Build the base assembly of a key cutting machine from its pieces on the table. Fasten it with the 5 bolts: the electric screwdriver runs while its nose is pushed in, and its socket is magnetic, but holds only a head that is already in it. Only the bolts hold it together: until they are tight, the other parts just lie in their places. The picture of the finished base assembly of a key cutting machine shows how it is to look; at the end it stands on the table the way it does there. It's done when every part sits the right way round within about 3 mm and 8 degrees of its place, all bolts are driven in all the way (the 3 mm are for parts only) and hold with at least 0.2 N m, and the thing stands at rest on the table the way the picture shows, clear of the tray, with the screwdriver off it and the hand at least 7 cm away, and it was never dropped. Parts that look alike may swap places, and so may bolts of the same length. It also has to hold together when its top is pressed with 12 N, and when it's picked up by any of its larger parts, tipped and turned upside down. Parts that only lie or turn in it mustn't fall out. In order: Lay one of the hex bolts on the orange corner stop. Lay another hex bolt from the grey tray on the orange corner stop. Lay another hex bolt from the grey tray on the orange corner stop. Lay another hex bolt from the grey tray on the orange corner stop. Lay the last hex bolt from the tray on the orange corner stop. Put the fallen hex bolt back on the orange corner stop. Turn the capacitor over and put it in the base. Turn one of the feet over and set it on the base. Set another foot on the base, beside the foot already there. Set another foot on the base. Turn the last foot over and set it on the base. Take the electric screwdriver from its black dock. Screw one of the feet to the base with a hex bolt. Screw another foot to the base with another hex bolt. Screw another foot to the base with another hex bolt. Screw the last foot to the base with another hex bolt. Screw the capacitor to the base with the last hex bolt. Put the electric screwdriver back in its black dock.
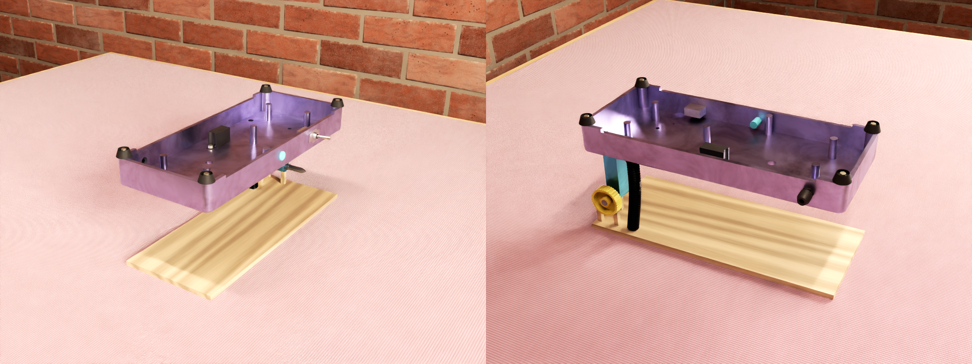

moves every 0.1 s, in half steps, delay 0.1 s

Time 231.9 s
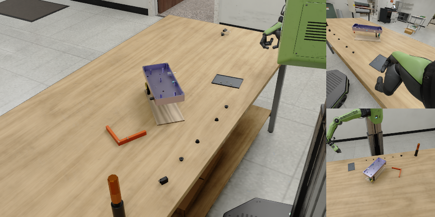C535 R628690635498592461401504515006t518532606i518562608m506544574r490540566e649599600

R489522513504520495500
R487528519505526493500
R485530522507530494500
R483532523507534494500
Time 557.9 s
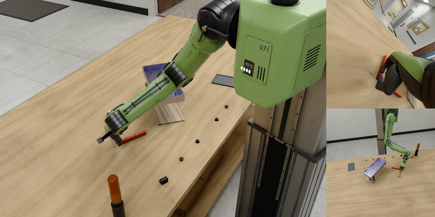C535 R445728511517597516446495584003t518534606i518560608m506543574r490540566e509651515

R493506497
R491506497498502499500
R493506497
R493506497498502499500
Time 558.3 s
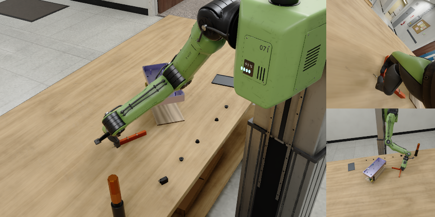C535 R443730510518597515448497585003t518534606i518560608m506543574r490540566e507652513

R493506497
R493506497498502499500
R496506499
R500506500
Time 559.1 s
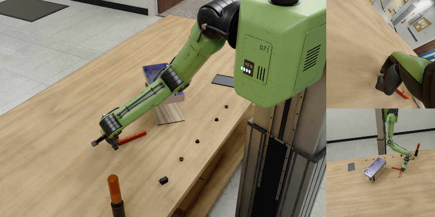C535 R441732510518597513449498586003t518534606i518560608m506543574r490540566e506653510

R501504498
R500504500500500500500
R500504500
R500504500
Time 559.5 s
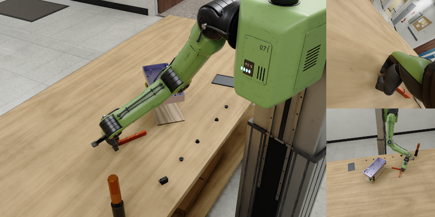C535 R441733510519597512450499586003t518534606i518560608m506543574r490540566e506653509

R500502500500500500500
R500502500
R500504500
hold
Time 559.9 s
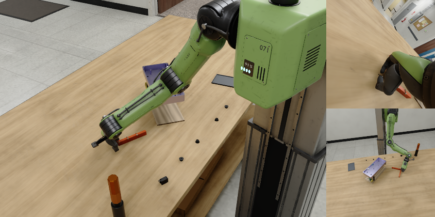C535 R441734510519597512450499586003t518534606i518560608m506543574r490540566e505653509

R500502500
hold
R500504500500500500500
hold
R500500500i500501501
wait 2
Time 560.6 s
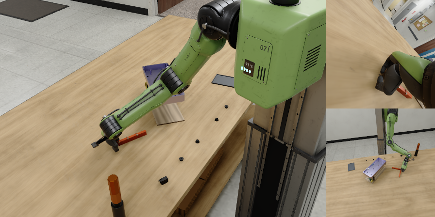C535 R441734510519598512450499587003t518534606i518560607m506543574r490540566e505653509

hold
hold
Ri499501501
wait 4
Rt500504500i500496501
hold
R501502498t500504500i501495500
Ri501495500
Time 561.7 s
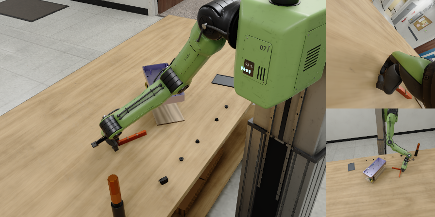C535 R441734510519597512450499587000t518537606i518557608m506543574r490540566e505653509

Ri501495500
Rt500502500i500496500
Rt500503500
Rt500500499i500499500
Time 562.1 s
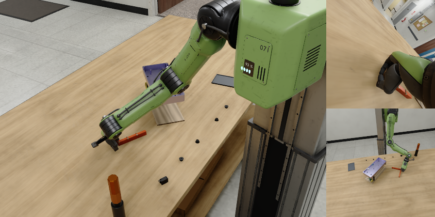C535 R441734510519598512450499587000t518539607i519552608m506543574r490540566e505653509

Rt500502498i500497498m500500498r500500498
Ri501497498m500500497r500500497
Rt501503498m500500497r500500497
Rm500500497r500500497
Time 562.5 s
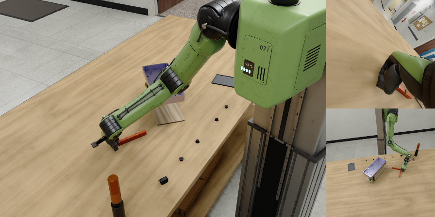C535 R441734510519597512450499587000t517539606i519552607m506543572r490540564e505653509

Rt500503499m500500497r500500497
Rm500500497r500500497
Rm500500497r500501498
Rm500501498
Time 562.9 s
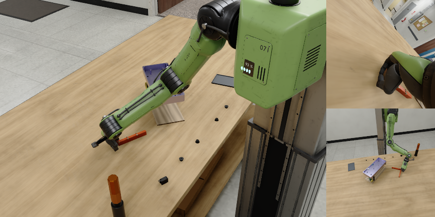C535 R441734510519597512450499587000t518539606i520552607m506544568r490541560e505653509

Rr500501499
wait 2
R497500497
R488498491
R481498487498502499500
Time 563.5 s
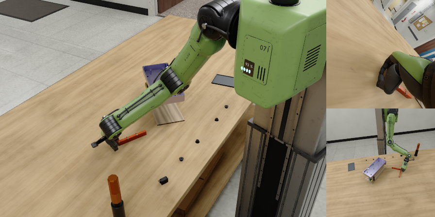C535 R441734509519598511450500587000t517539606i520552607m506544567r490542559e505653508

R480498486
R478498483498502499500
R478500483496504500500
R480500484
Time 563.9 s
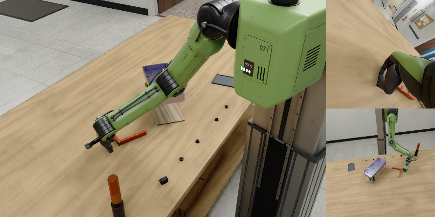C535 R436734506520598509451502587000t517539606i520552608m506544567r490542559e502654504

R486500486498502499500
R491500490498500499500
R495500496
hold
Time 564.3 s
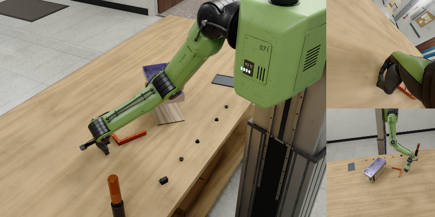C535 R433734503520598507452503588000t517539606i520552608m506544567r490542559e499654501

hold
R500500500
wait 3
Rt500501499i500498499
Rt500499500i500499500
Rt500498500i500502500
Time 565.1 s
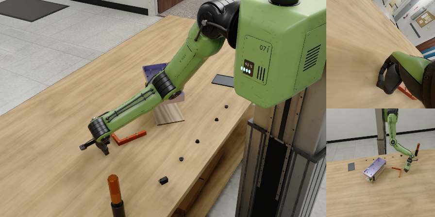C535 R433734503520598507452503588000t517539606i519552608m506544567r490542559e498654501

Rt500496500i500506500m500500501r500500501
Rt500496500i499508500m500499503r500499503
Rm500499505r500499505
Rm500500505r500499505
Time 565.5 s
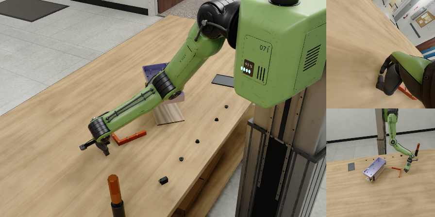C535 R433734503520598507452503588001t517535606i519559608m506544569r490541561e498654501

Rm500500504
Rr500500502
hold
Rm500500501
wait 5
R500498500
R500492500
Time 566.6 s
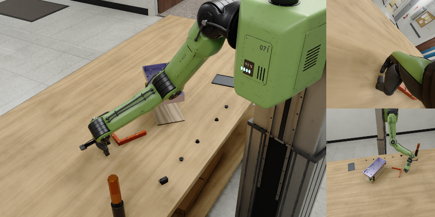C535 R433734503520598507452503588003t517534606i519560608m506543574r490541566e498654501

R502484501501500503500
R504480501502502507500
R507482505500506513500
R511486506497506518500
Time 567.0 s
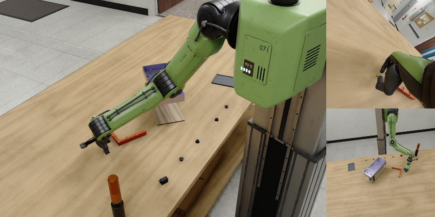C535 R433731504517598508453501588003t517534606i519560608m506543574r490541566e500653503

R513488505497506520500
R512488502496506518500
R511490500497506514500
R508494501496504511500
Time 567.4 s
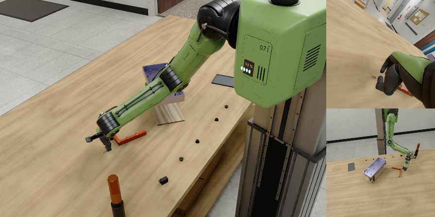C535 R435728505504600505457497590003t517534606i519560608m506543574r490541566e505652510

R506496500497502507500
R504496500499502504500
hold
hold
